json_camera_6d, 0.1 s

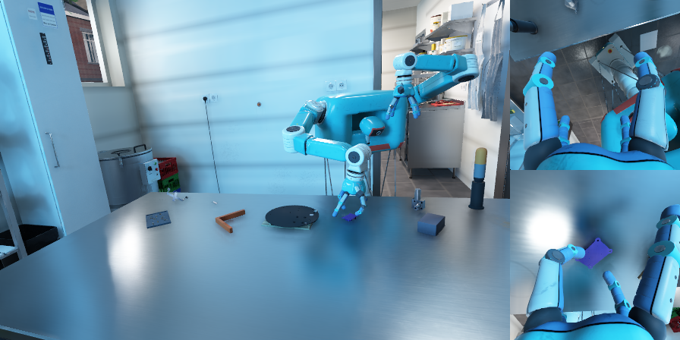R 354 146 1102, -1 93 37, -63 -30 72, 42, tips 0 -28 123, 96 0 109, 0 27 123, -96 0 109. L 626 -232 1256, 9 97 24, -97 14 -18, 126, tips 0 73 123, 73 0 123, 0 -73 123, -73 0 123. Base. Camera 483, -9 -97 -24
{"right": {"position": [0.354, 0.146, 1.102], "rotation": [-0.779, 0.228, -0.584, -0.627, -0.296, 0.720], "gripper": 0.042, "thumb": [0.000, -0.028, 0.123], "index": [0.096, 0.000, 0.109], "middle": [0.000, 0.027, 0.123], "ring": [-0.096, 0.000, 0.109]}, "left": {"position": [0.626, -0.232, 1.256], "rotation": [0.204, 0.222, -0.953, -0.974, 0.139, -0.176], "gripper": 0.126, "thumb": [0.000, 0.073, 0.123], "index": [0.073, 0.000, 0.123], "middle": [0.000, -0.073, 0.123], "ring": [-0.073, 0.000, 0.123]}, "base": [0.000, 0.000, 0.000]}

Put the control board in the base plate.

{"right": {"position": [0.354, 0.154, 1.104], "rotation": [-0.779, 0.227, -0.584, -0.627, -0.293, 0.722], "gripper": 0.045, "thumb": [0.000, -0.029, 0.122], "index": [0.096, 0.000, 0.108], "middle": [0.000, 0.030, 0.124], "ring": [-0.097, 0.000, 0.108]}, "left": {"position": [0.626, -0.232, 1.256], "rotation": [0.204, 0.222, -0.953, -0.974, 0.139, -0.176], "gripper": 0.126, "thumb": [0.000, 0.073, 0.123], "index": [0.073, 0.000, 0.123], "middle": [0.000, -0.073, 0.123], "ring": [-0.073, 0.000, 0.123]}, "base": [0.000, 0.000, 0.001]}
